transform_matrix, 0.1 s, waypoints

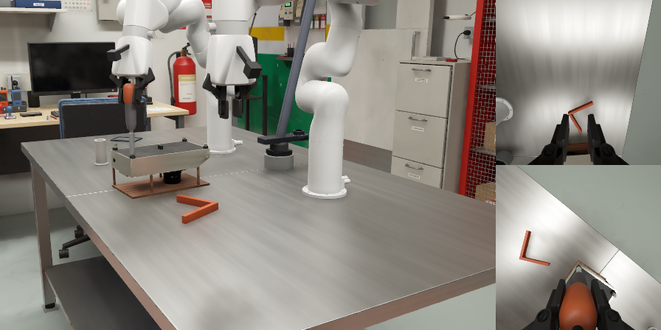R 543 101 284, 23 20 -95, 64 -77 -1, 34. L 441 481 291, 0 0 -100, 100 0 0, 25. Camera 983 1499 439, -48 -84 -23, -87 50 0
right matrix: 0.733 0.641 0.228 0.543 0.609 -0.767 0.201 0.101 0.304 -0.009 -0.953 0.284; gripper: 0.034
left matrix: 0.002 1.000 0.002 0.441 1.000 -0.002 0.002 0.481 0.002 0.002 -1.000 0.291; gripper: 0.025

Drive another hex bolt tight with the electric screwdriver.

right matrix: 0.735 0.640 0.223 0.543 0.610 -0.768 0.196 0.100 0.297 -0.008 -0.955 0.276; gripper: 0.000
left matrix: -0.004 1.000 -0.003 0.442 1.000 0.004 -0.008 0.481 -0.008 -0.003 -1.000 0.290
